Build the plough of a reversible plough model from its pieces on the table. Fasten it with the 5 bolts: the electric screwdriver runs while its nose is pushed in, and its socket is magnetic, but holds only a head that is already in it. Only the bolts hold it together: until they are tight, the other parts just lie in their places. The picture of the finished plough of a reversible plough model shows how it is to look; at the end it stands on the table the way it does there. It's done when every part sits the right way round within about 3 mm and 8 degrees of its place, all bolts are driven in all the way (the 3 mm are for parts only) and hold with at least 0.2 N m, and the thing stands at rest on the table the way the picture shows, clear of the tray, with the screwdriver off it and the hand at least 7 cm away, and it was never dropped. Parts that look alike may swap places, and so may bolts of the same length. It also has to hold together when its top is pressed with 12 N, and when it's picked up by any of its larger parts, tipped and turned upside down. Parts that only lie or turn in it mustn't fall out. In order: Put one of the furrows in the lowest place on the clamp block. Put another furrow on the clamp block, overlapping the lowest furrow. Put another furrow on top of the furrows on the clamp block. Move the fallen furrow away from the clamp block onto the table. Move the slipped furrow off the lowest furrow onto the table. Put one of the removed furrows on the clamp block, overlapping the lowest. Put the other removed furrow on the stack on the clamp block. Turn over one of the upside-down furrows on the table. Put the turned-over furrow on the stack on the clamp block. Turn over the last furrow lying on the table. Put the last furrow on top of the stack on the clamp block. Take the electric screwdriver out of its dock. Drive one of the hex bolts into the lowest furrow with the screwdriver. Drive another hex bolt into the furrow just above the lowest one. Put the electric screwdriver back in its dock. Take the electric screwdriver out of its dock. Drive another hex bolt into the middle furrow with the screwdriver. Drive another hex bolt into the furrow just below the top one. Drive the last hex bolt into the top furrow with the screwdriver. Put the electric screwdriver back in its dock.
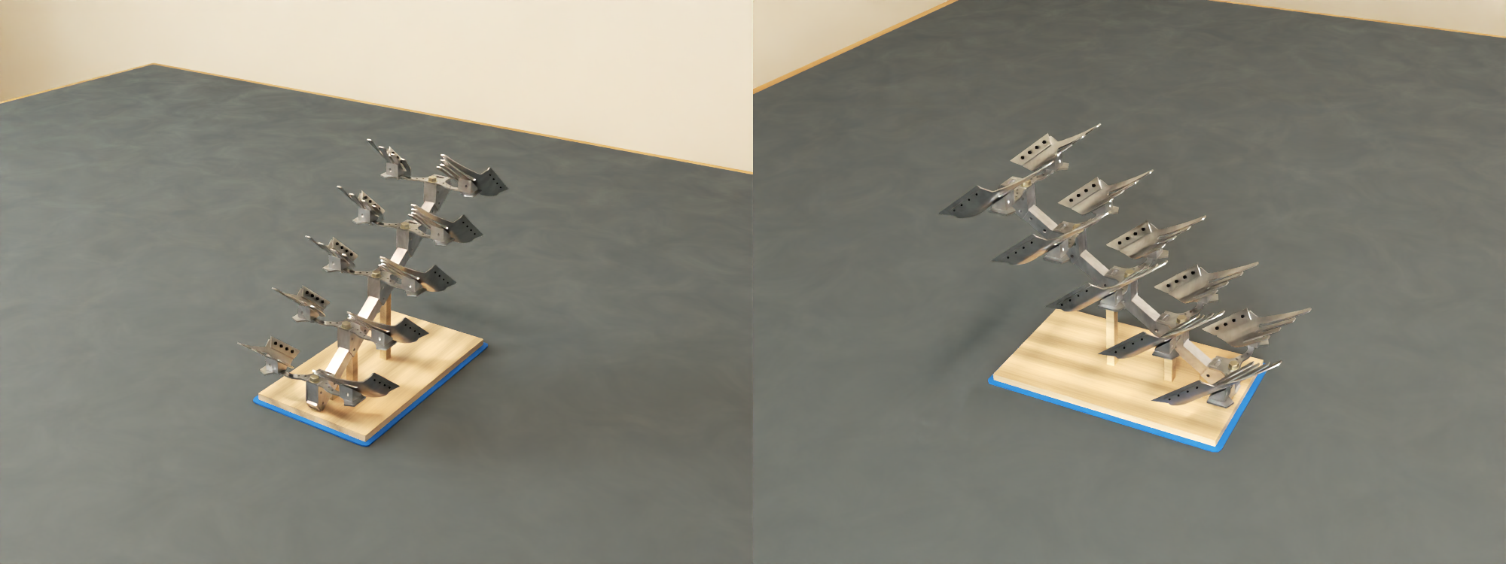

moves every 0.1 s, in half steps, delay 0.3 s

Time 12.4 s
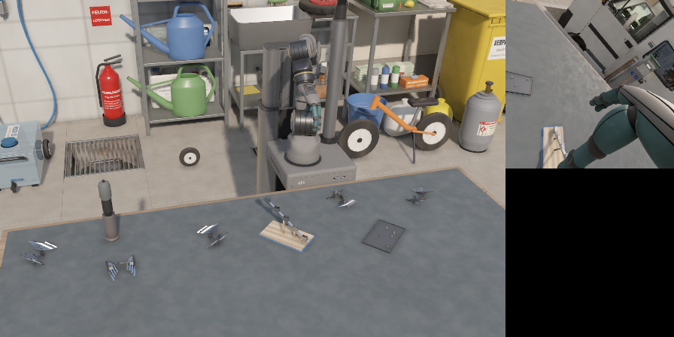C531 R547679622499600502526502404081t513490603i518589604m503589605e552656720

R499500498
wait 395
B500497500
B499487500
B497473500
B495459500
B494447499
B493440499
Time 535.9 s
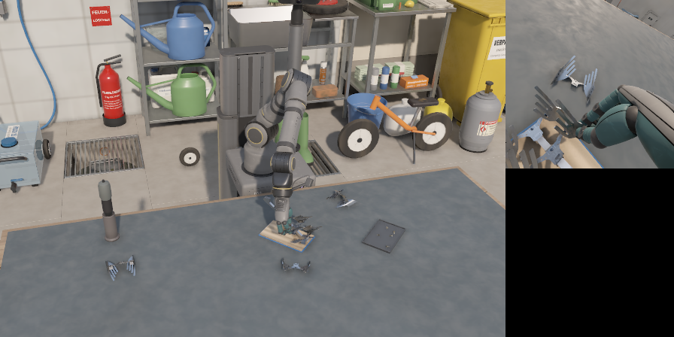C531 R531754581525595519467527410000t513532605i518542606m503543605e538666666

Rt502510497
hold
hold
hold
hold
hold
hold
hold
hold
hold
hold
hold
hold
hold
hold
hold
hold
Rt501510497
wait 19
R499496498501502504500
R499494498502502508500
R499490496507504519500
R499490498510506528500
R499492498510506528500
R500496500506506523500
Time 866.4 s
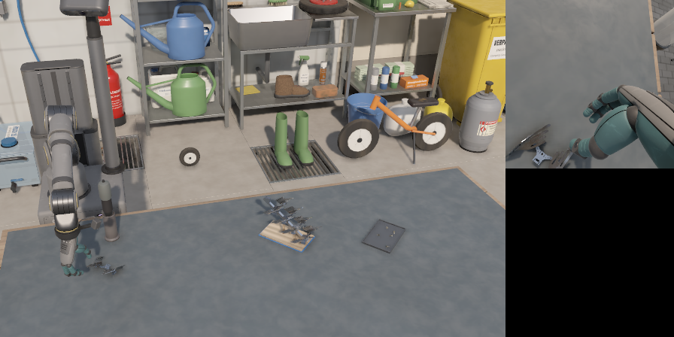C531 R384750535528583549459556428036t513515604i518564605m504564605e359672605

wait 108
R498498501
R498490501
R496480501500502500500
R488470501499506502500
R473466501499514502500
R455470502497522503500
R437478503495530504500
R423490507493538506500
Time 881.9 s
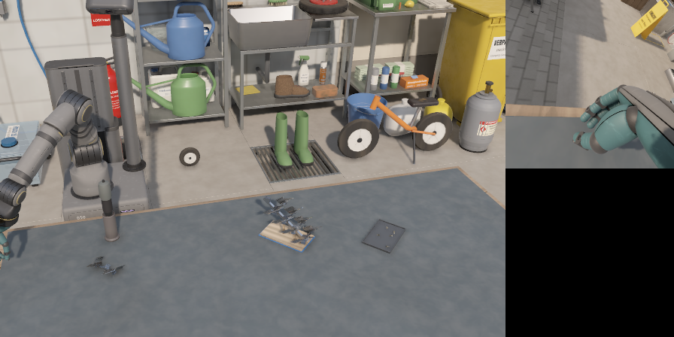C531 R325754547524593472411533533017t513525604i518554605m504554605e371666616

B500568501
B500563500
B500556500
R498500499500502500500 B500548501
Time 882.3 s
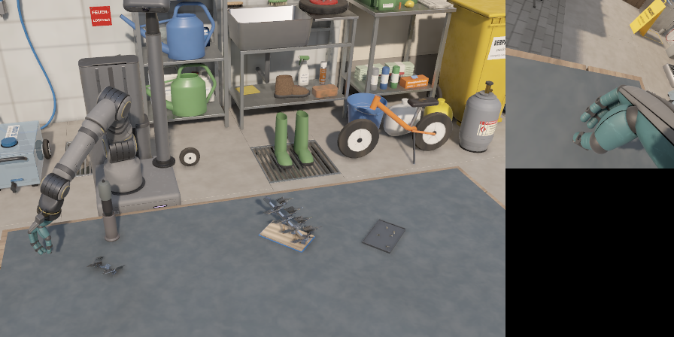C531 R353754554524593472411532533017t513525604i518554605m504554605e399666623

B500539501
B500528500
B500516500
hold
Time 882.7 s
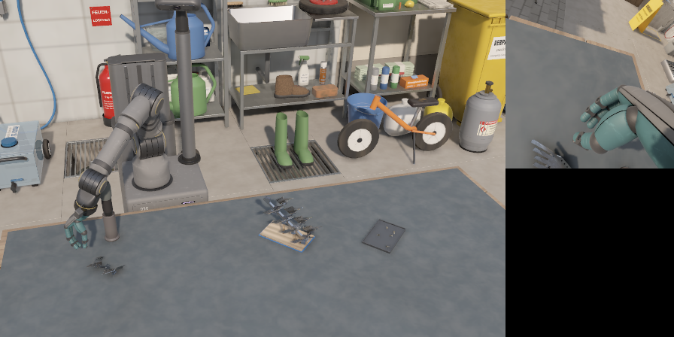C531 R377754561524593472411532533017t513525604i518554605m504554605e422666630

hold
hold
hold
hold
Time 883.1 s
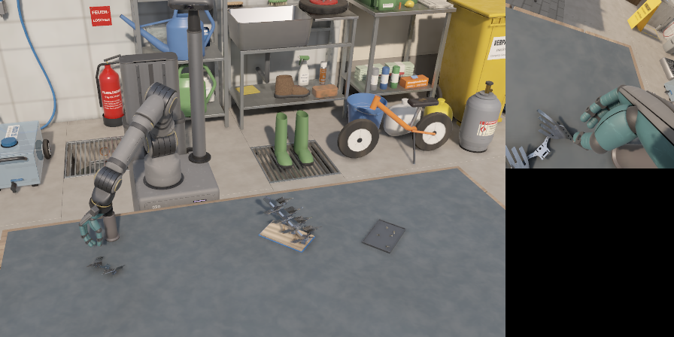C531 R384754563523593472411532533017t513525604i518554605m504554605e430666632

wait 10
R498500499
R493500496
R490500494
R488502495
hold
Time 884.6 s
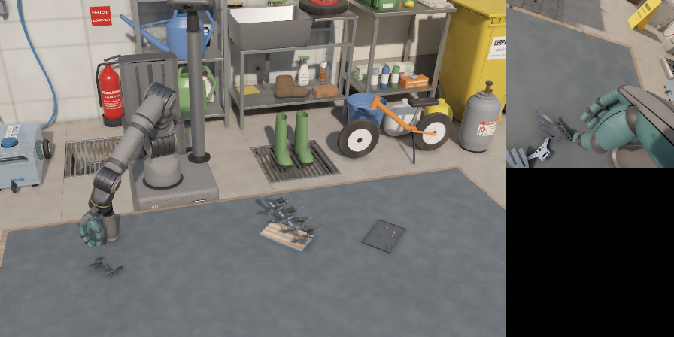C531 R384754562523593472411532533017t513525604i518554605m504554605e429666632

hold
hold
hold
hold
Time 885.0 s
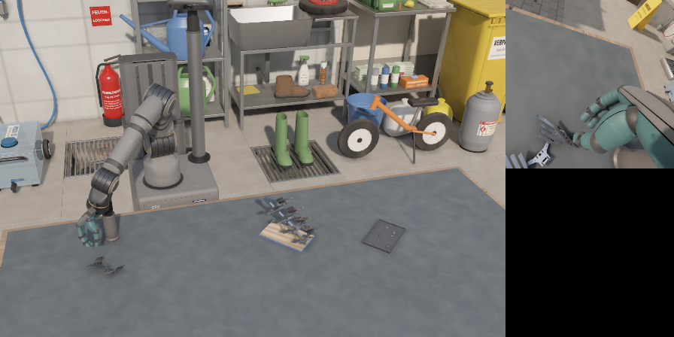C531 R382754562524593472411532533017t513525604i518554605m504554605e429666631

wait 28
R501504498
R503510497
R505520496
R507530494
R506538492
R506542492
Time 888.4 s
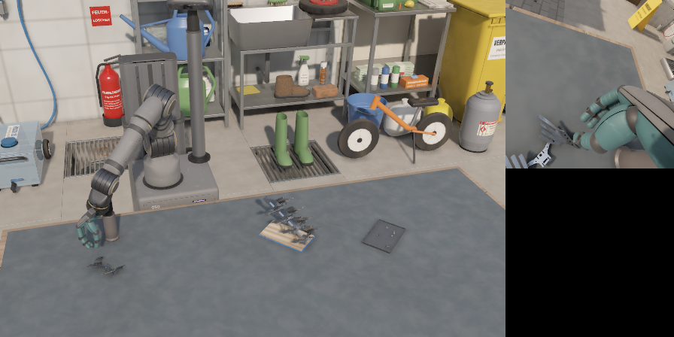C531 R383755562523593472411532533017t513525604i518554605m504554605e429667630

R506538492
R508534492
R506526492
R504518493
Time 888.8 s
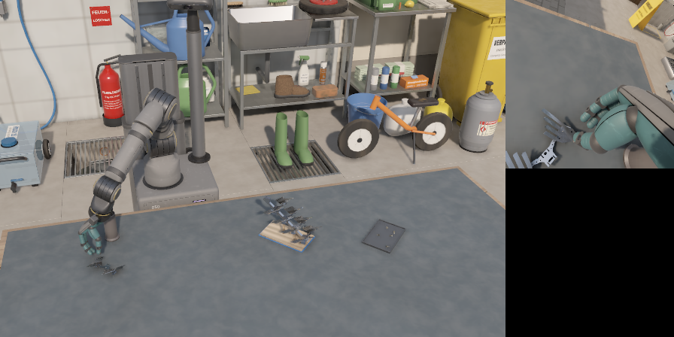C531 R384761560523593472411532533017t513525604i518554605m504554605e430669628

R501510496
hold
hold
hold
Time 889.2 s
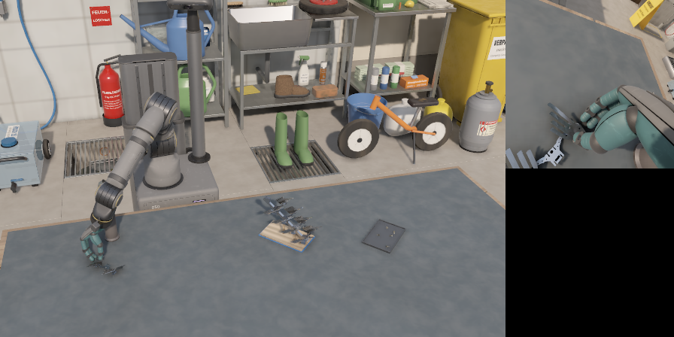C531 R385765559524593472411532533017t513525604i518554605m504554605e430671625

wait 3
Rt500502500i500498500m500498500
Rt500505500i500495500m500495500
Ri500495500m500495500
Rt500505500i500494500m500495500
Rt500504500i500494500m500495500
Rt500504500i500494500m500495500
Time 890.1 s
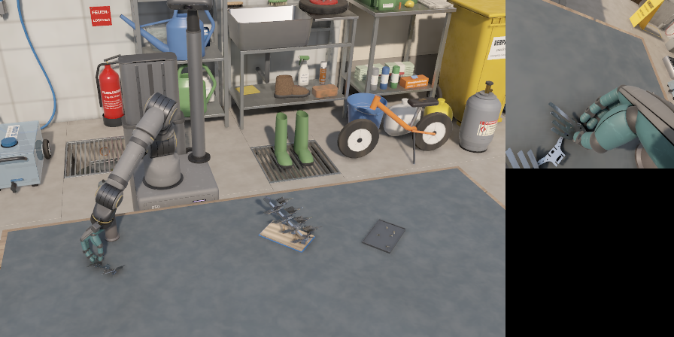C531 R385765559523593472411532533013t513527604i518552606m504552605e431671624

R500500500t500499500i500495500m500495500
Rt500503499i500497499m500499499
Rt501508497i499496497m500499498
Rt501511497i499497498
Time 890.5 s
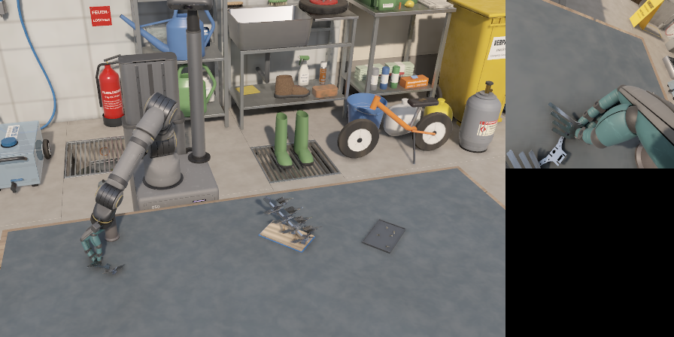C531 R385765559523593472411532533002t513531605i518545606m504546606e431671624

Rt501511497i499496498m500498499
Rt501509497i500494498m500497499
Rm500496499
hold
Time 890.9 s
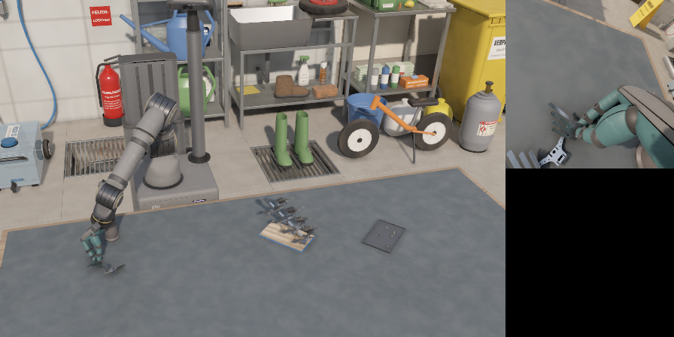C531 R385765559523593472411532533000t513532604i517544605m504545605e431671624

hold
hold
hold
hold
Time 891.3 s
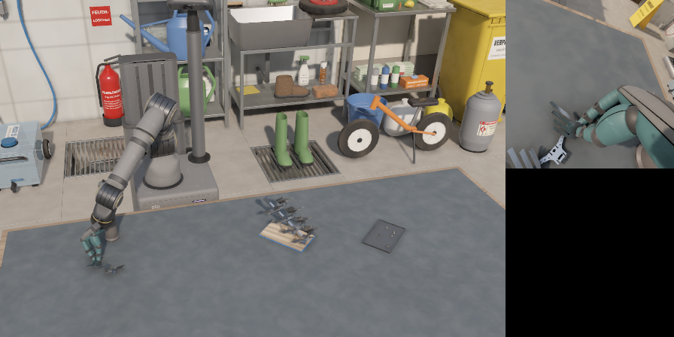C531 R385765559523593472411532533000t513533604i518544606m503545605e431671624

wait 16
Rm500496498
hold
hold
hold
hold
hold
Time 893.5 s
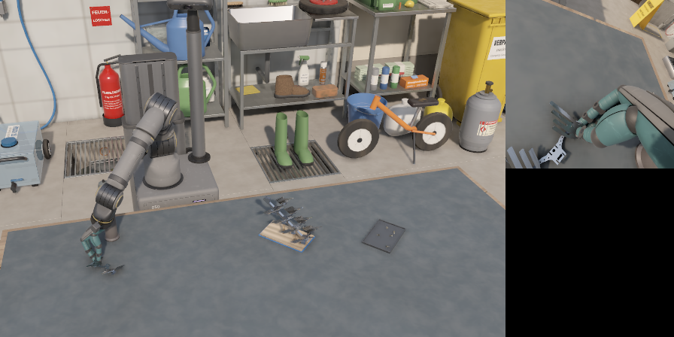C531 R385765559523593472411532533000t513533604i518544606m503544605e431671624

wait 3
R500496500
R500490500
R500478500
R500462500
R500442500
R502424499
R509414502500496500500
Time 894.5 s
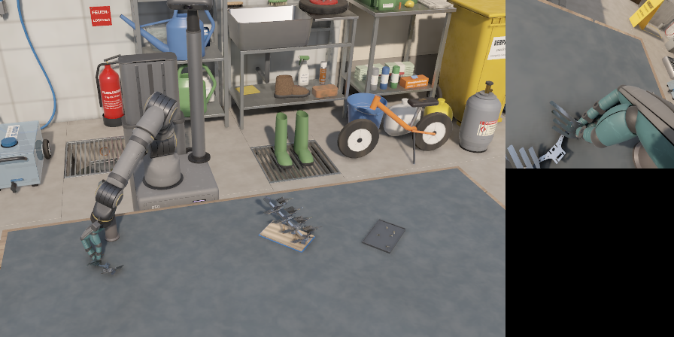C531 R385764559523593472411532533000t513532604i518544606m503544605e431671625

R522410506500490500500
R543418513498484499500
R568432521498476499500
R589446529498468499500
